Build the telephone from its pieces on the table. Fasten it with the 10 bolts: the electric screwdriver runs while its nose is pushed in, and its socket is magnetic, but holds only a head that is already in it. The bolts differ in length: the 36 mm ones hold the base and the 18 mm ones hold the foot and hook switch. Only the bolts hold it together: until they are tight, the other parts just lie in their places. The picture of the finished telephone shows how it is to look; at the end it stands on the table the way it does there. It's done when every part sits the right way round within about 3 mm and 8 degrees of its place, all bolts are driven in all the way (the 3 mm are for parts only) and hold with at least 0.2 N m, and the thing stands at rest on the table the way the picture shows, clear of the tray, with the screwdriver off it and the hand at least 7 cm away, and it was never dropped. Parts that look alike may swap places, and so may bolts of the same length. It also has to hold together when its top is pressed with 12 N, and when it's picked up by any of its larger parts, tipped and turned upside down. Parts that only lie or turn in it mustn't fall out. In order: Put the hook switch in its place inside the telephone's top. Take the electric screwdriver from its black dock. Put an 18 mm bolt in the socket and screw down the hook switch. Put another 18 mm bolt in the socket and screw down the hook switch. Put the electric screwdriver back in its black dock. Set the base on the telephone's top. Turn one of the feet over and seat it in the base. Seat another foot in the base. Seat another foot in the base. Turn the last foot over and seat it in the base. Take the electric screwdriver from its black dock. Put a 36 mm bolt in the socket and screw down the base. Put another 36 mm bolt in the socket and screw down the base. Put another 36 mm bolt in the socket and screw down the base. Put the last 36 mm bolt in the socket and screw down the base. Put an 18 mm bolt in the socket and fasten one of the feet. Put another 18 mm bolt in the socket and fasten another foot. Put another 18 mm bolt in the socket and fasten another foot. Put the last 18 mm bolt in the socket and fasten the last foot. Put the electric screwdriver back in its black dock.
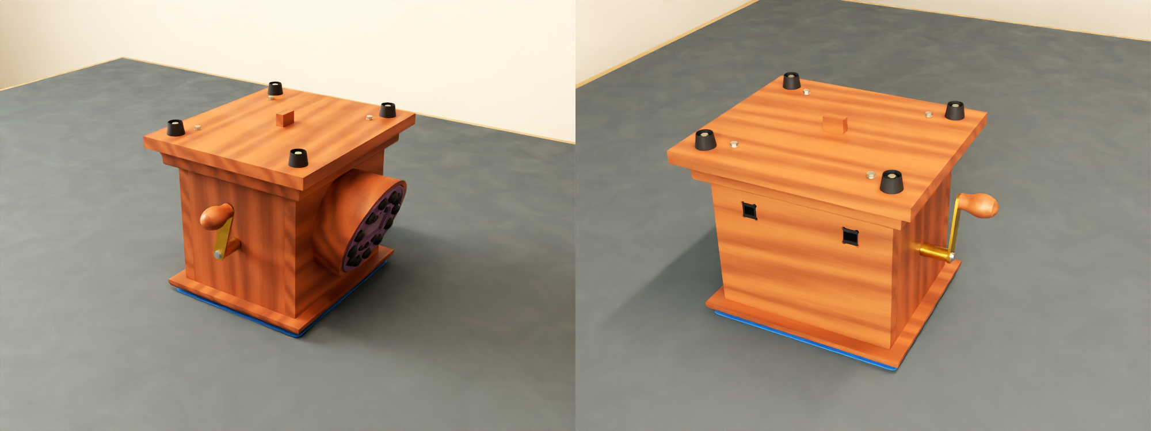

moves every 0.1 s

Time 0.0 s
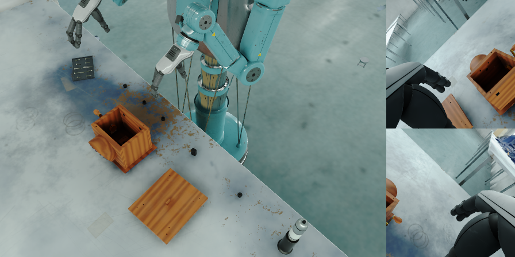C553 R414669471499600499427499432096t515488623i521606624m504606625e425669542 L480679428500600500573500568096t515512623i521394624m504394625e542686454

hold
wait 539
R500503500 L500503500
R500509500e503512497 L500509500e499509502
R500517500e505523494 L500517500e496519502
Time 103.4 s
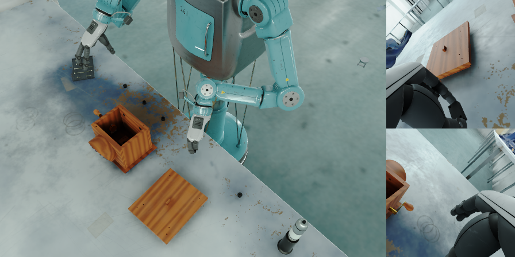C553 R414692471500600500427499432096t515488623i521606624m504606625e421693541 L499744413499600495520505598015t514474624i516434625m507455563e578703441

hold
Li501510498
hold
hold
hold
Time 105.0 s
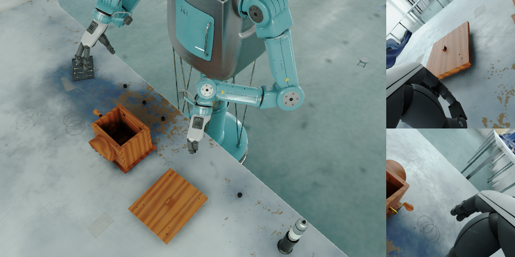C553 R414692471500600500427499432096t515488623i521606624m504606625e421693541 L499744413499600495520505598015t515474624i516433625m507455563e578703441

Lt501490498
hold
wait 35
Li501511497
Lt500489498
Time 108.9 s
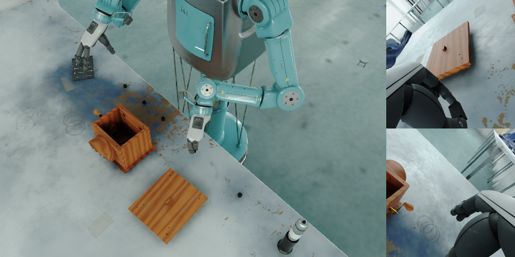C553 R414692471500600500427499432096t515488623i521606624m504606625e421693541 L499744413499600495520505598015t514474624i515433625m507455563e578703441

hold
hold
hold
hold
L499499500
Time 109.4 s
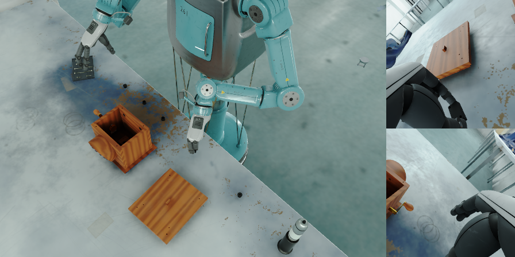C553 R414692471500600500427499432096t515488623i521606624m504606625e421693541 L499744413499600495520505598015t514474624i515434625m507455563e578703441

R499500500 L496497500500503500500e498499494
R498500501 L492494500500506500500
R497500501499499501500 L486490500500510500500
R496501502 L480486501500514500500
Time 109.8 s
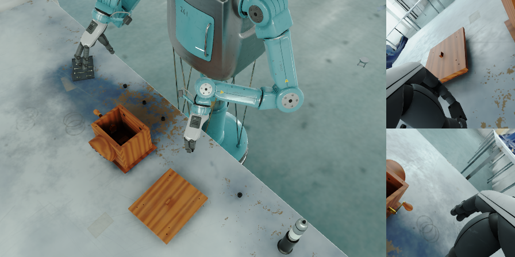C553 R413692471499600499427499431096t515488623i521606624m504606625e421693541 L496741413499600495528505596015t514474624i515434625m507455563e577702438

R495502503 L476484501500517500500
R494502503 L475483501501518500500
R493501502499499501500 L474482501501519500500
R492501503499498501500 L475482502500519500500
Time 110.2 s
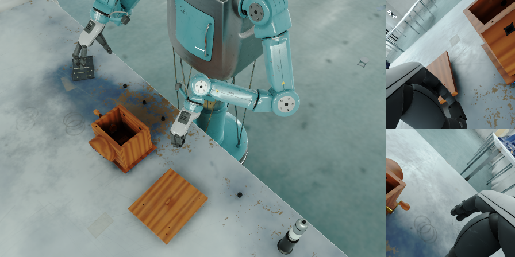C553 R411693472498600498428497431096t515488623i521606624m504606625e420693544 L485734413498600496551505586015t514474624i515434625m507455563e572701431

R491502504499498501500 L475482502500518501500e487491481
R489502505499499501500 L476482503501518501500
R488502505499499501500 L477482503500519500500
R487503505498498501500 L478482504500519500500t502489497
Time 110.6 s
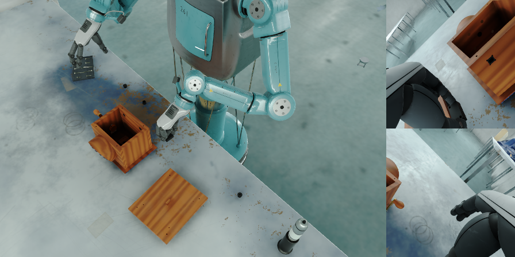C553 R407694474497600497429496429096t515488623i521606624m504606625e420693548 L475727414497600496572505569015t514474624i515434625m507455563e566697424

R487503505498498502500 L477482504501518500500
R487502505498498502500 L477483504501518501500
R487502505498498501500 L478485505500519501500
R487503505499498501500 L479488505500519500500t501489498
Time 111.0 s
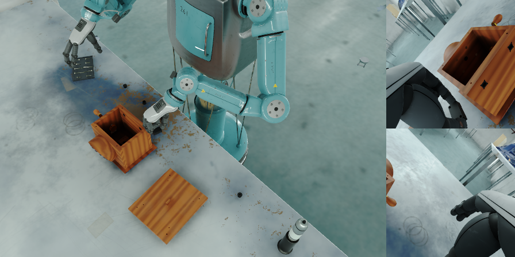C553 R401695476495600494432492427096t515488623i521606624m504606625e419693554 L466720416496600498588505547015t514474624i515434625m507455563e559694418

R487503505499498502500 L480490505501518500500
R486503506498498502500 L480493505501518501500
R486503506498498502500 L481496505500519501500
R487503506498498501500 L481497505500519500500
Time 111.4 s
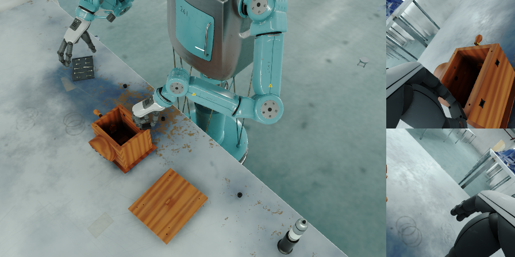C553 R395696478493599492434489425096t515488623i521606624m504606625e419693560 L457717418495600499597505522015t514474624i515434625m507455563e552690414

R487502505499498501500 L482497505500518500500t500489497
R487502505499498502500 L483498505501518500500
R487503505498498502500 L484498505501518500500
R487503505498498501500 L484498505500519500500i502511497
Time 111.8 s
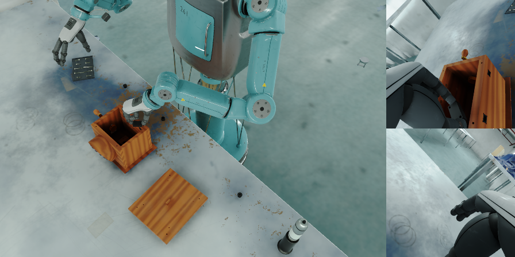C553 R390697480491599489437486424096t515488623i521606624m504606625e418692564 L450716420496600501600504495015t513474624i515434625m507455563e545687412

R488502505499498501500 L484498505500519500500
R489502505499499501500 L485499505500518500500
R490502504499499501500 L486500504500518500500
R491502503499499501500 L486500504501518501500
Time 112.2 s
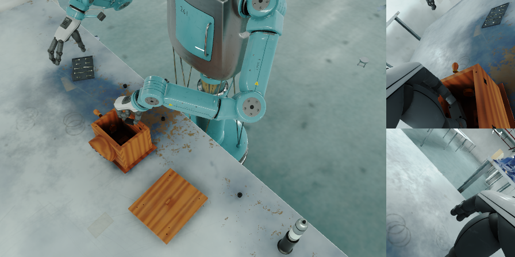C553 R385698482490599488439484423096t515488623i521606624m504606625e418691567 L444716422496600502595504469015t513474624i516434625m507455563e537684410

R492502503499499501500 L487501504501519500500
R494502503499499501500 L488501503500518500500t502489497
R495501502499499501500 L489500503500517500500
R496501502 L490500502500516500500t502489498
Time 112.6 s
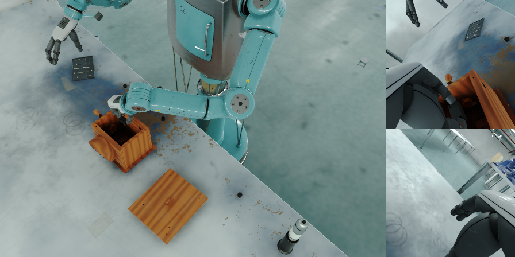C553 R382698483489598486440482422096t515488623i521606624m504606625e418691569 L438716424497600504584505445015t514474624i516434625m507455563e528681411

R496501501 L492500502500513500500
R497501501500499500500 L495500501500508500500
L498500501500504500500i501510497
hold
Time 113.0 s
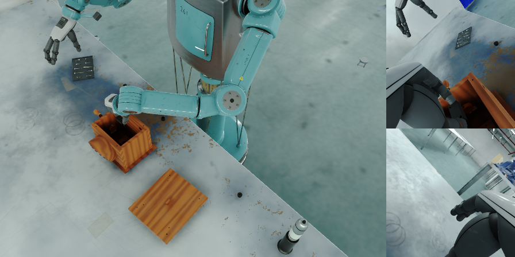C553 R381699483489598486441482421096t515488623i521606624m504606625e418690570 L436716424497600504575505435015t514474624i516434625m507455563e523679412

hold
hold
hold
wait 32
L500503500499500500500
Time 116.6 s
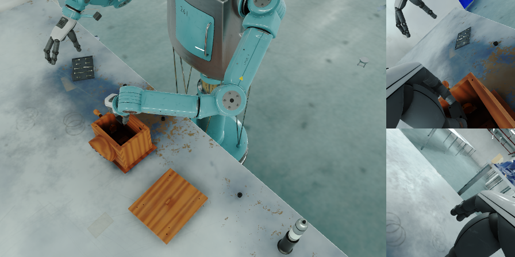C553 R381699483489598486441482421096t515488623i521606624m504606625e418690570 L436716424497600504575505434015t514475624i515434625m507455563e523679412

L500507500499501499500
L501514501
L501520501
L500526501499500500500
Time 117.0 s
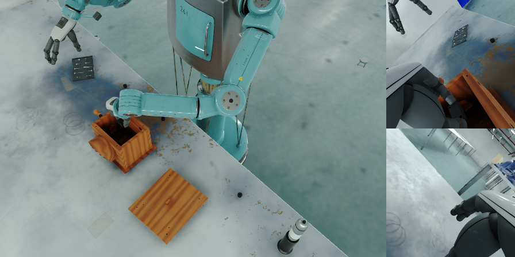C553 R381699483489598486441482421096t515488623i521606624m504606625e418690570 L436721424498600503575504434015t514475624i515434625m507455563e523681413

L500528501
L500529501
L500529500
L500526500
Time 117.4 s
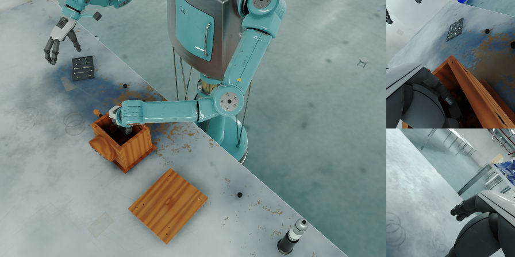C553 R381699483489598486441482421096t515488623i521606624m504606625e418690570 L436733424498600503575503434015t514475624i515434625m507455563e523684416

L500523501
L499519501
L499515501
L499511501
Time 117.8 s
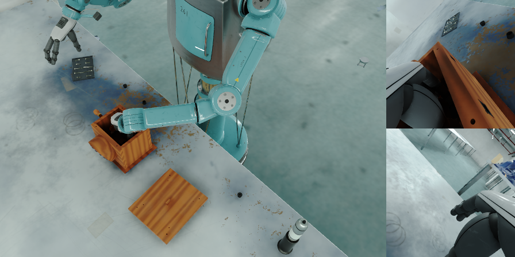C553 R381699483489598486441482421096t515488623i521606624m504606625e418690570 L436741425498600503575503434015t514475624i515434625m507455563e522686419

L500507500
L500504499
hold
hold
